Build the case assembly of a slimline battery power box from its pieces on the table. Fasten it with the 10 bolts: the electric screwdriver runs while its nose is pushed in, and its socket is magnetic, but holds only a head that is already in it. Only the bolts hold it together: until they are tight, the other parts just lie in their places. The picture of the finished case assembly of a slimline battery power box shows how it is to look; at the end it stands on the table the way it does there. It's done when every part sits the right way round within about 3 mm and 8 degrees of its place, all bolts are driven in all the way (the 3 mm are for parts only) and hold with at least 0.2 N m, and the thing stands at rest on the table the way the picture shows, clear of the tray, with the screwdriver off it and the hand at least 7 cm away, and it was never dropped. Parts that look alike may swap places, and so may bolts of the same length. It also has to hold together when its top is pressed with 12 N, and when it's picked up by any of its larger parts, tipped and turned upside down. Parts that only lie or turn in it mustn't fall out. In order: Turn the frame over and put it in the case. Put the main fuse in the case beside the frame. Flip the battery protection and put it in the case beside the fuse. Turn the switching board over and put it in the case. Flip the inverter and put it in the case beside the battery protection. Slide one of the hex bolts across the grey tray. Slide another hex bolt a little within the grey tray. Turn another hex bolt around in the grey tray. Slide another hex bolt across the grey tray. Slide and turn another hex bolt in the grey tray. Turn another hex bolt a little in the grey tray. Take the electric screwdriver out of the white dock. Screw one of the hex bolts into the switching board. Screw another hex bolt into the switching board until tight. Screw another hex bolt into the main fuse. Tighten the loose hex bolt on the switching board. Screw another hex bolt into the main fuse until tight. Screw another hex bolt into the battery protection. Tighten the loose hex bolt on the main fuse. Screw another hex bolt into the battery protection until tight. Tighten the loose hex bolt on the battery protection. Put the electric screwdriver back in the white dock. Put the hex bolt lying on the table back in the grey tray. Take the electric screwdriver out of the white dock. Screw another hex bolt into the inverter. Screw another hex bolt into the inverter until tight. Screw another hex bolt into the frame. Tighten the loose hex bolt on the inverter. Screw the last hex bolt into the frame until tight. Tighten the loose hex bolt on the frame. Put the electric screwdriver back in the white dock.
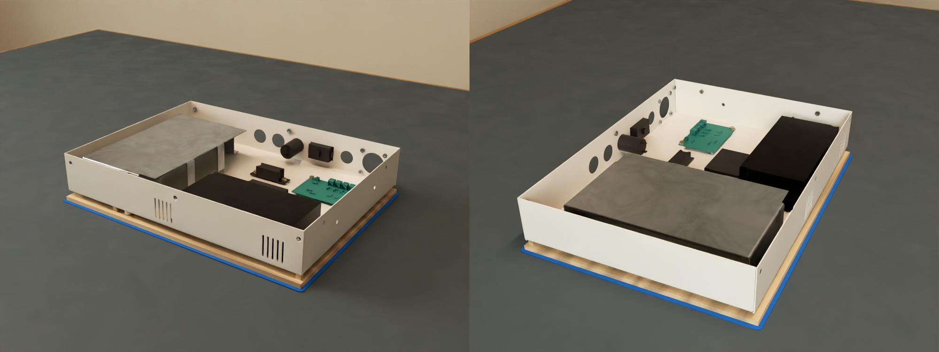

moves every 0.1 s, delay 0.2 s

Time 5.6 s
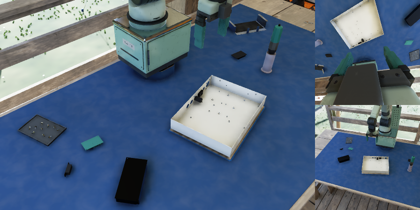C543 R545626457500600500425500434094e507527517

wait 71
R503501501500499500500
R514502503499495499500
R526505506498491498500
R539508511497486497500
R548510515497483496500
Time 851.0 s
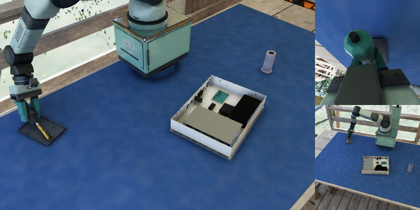C543 R390703450508588453558534574038e437589470

hold
R498499502
R496498503
R494496506
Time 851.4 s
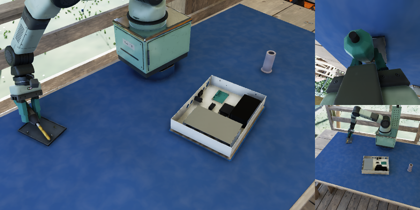C543 R390703449508588453558534574038e437588470

R494494507
R496495505
R498497502
hold
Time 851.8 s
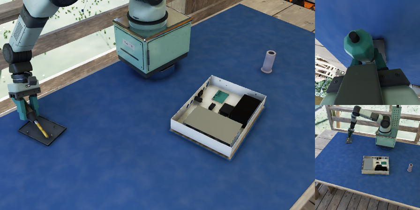C543 R388702451508588453558534574038e436588471

hold
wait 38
R501491500501500499500
R504480499503501496500
R510467495505502493500
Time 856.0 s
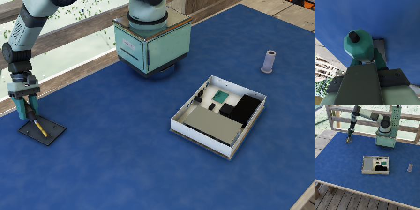C543 R388701451508588453558534574038e436587471

R517459490507502490500
R528463483509502489500
R540475478509502490500
R548488477509501492500e536491482
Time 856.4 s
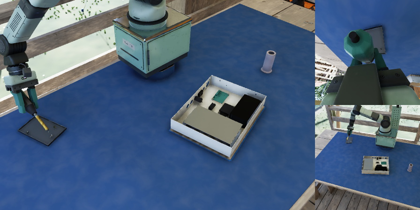C543 R393687449517590460564521574038e445577469

R552494477509500493500
R552496479509500494500
R553495479508500495500
R552495481509499497500
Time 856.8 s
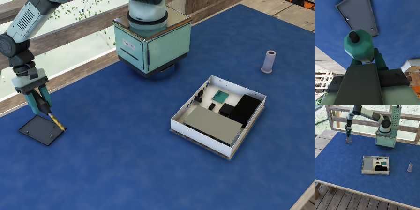C543 R414683439527592472566503575038e460574462

R552495483509499498500
R554494486509499499500
R555493488508498500500e546492495
R554493490508498501500
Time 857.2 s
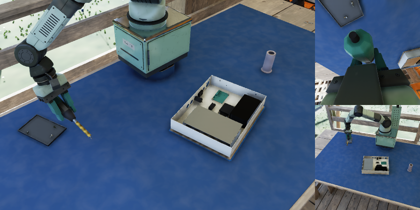C543 R436681431531594485566491575038e478570458

R554493492508498502500
R555492495509498504500
R554491497509498505500
R551491500508498505500
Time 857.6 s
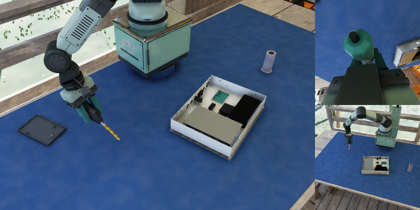C543 R460678427529596497564483575038e498567459

R552492501508498505500
R553491502509498507500
R553491503509498508500e551501517
R553490505508498509500
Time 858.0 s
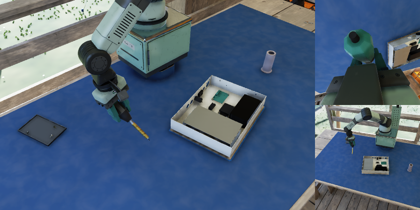C543 R482675428521597510563479574038e518564464

R551489508508499509500
R552488510508499510500
R551489513508499510500
R552490514508499511500
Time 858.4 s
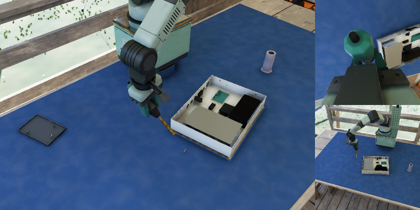C543 R504671430508597522565479573038e538565473

R552490515509499512500
R549490516509499513500e538517524
R549490518508500514500
R548491519508500514500
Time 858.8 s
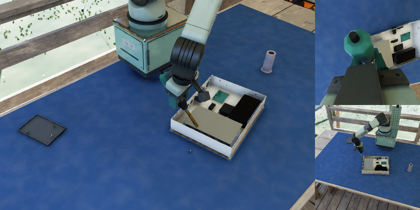C543 R526667436491594534567481572038e555570484

R548491520508501514500
R548493522508501515500
R547496522508501516500
R544502519508502516500
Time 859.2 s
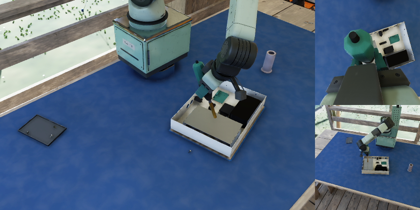C543 R546663445472585544571488569038e567578493

R537510514508502516500
R528519510507502513500
R516527504504502509500
R507527500502501504500
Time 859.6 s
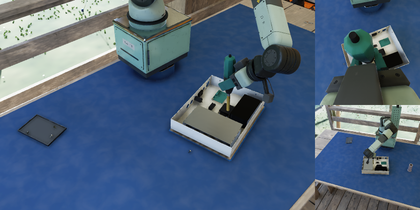C543 R564665452453570553574498567038e573594493

R502522499
R500513499
hold
hold
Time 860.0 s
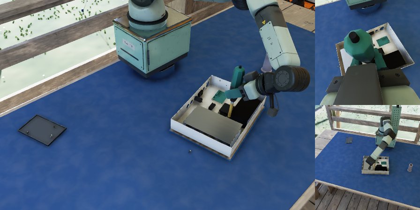C543 R567676453450566556575500567038e573602490

hold
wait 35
R501500500
R503501501
R504501502
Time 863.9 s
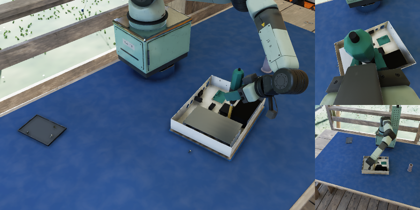C543 R567676453450567556575500567038e573602490

R502501502
R501502501
R500502500
R500502499
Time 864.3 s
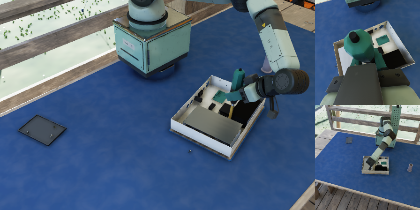C543 R568677453450566556575500567038e574603490

R500501499
R500501500
hold
hold
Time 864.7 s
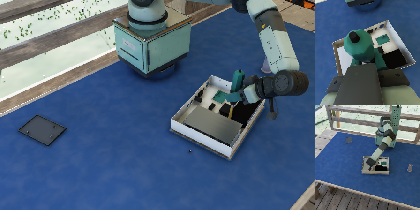C543 R568678453450566556575500567038e574604490

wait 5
R500500500
hold
R501501500
R501501500
R500501500
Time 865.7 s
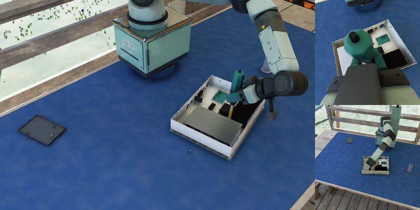C543 R568679453450566556575500567038e574604490

R500501499
hold
hold
hold
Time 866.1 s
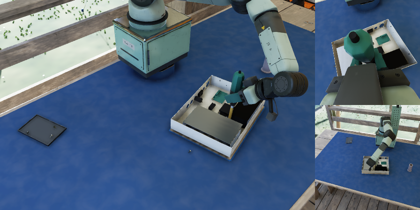C543 R568680453450566556575500567038e574605490

hold
R500499500
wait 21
R500500500
hold
hold
hold
hold
hold
hold
hold
R501497500
R501495500
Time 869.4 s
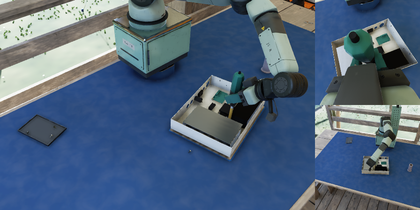C543 R568680453450566556575500567038e574605490

R500493500
R500493500
R500493500
R500493500
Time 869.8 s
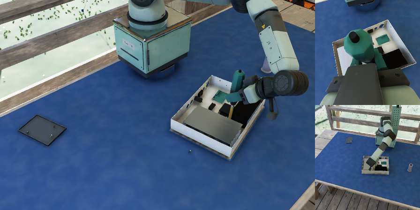C543 R568678453450567556575500567038e574603490

hold
hold
hold
hold
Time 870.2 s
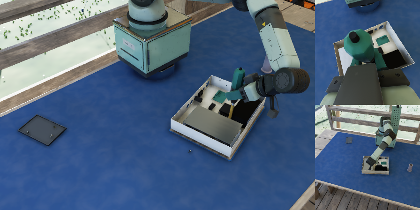C543 R568676453450566556575500567038e574602491

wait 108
R500496500
R500486500
R497480503
R490485513
R483496522e508485522
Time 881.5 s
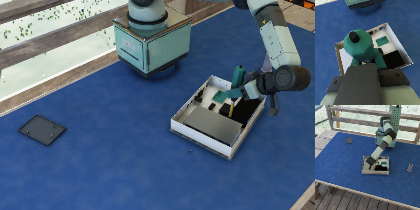C543 R567672454450567556575500566038e574599492

R483507523
R487513518
R492515511
R497512503
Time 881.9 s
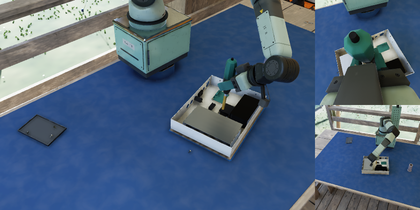C543 R561674463450567556575500566038e577594500

R499507500
hold
hold
hold
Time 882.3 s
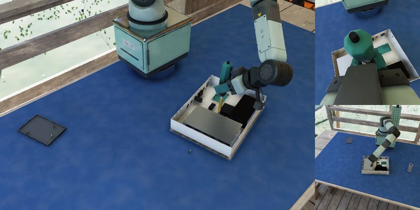C543 R560677464450566556575500567038e577596500

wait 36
R501501501
R501502501
R501502501
R500502500
hold
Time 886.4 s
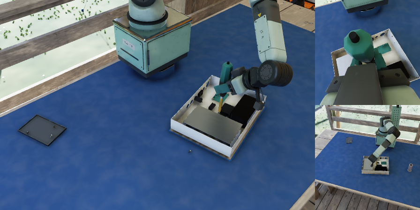C543 R560678464450566556575500567038e577597500

hold
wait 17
R500500500
R501502500
R501503500
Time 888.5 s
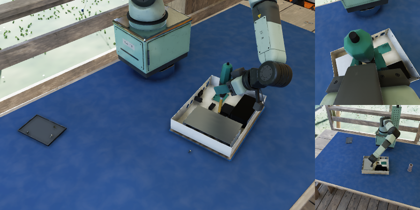C543 R560679464450567556575500567038e577597500

R500503500
R500504501
hold
R500503501
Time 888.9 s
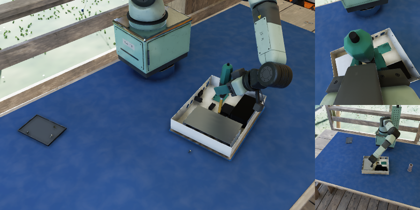C543 R560679464450566556575500566038e577598500

hold
R500502500
R500503500
hold
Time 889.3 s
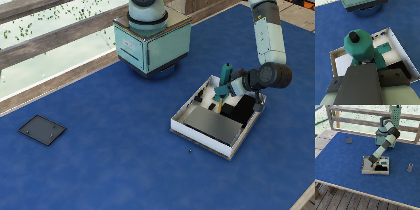C543 R560680464450566556575500566038e577598500

hold
hold
hold
R500502501
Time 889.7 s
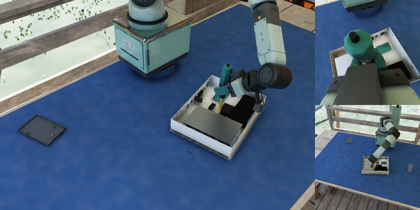C543 R560680464450566556575500566038e577598499

hold
hold
R500502500
hold
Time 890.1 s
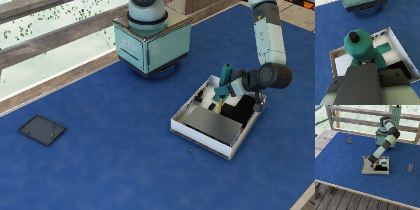C543 R560680464450566556574500567038e577598500

hold
R500503501
hold
R500503500
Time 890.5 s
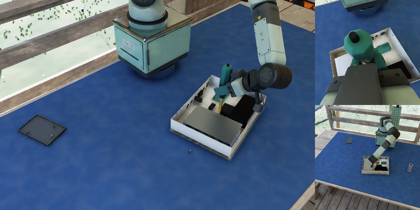C543 R560680464450566556575500567038e577598499

hold
hold
hold
R500502501500500500500
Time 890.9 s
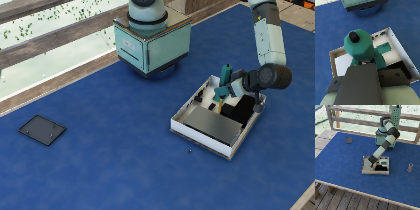C543 R560680464450566556575500566038e577598499

hold
hold
R500500500
R500497500
R500495500
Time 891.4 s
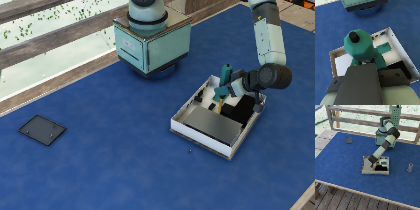C543 R560680464450566556575500566038e577598499

R500493500
R500490500
R500490500
R500493500
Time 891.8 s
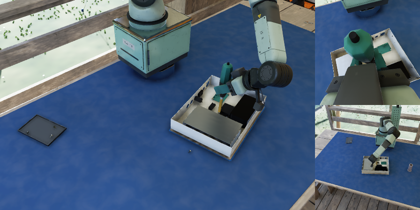C543 R560677464450566556575500567038e577596500

hold
hold
hold
hold
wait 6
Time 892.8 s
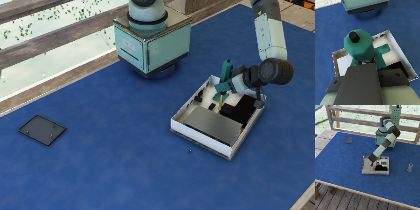C543 R560676464450566556575500567038e577595500

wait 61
R499496501500499500500
R499490504500496500500
R498488510500492500500
R495492520500488500500
R493498524500487500500
R494504520501488500500
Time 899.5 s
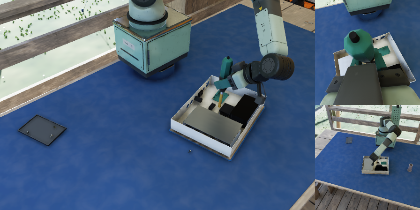C543 R559673467446566552569500572038e578590507

R496508513501490500500
R498511506500494500500
R499510502500497500500
hold
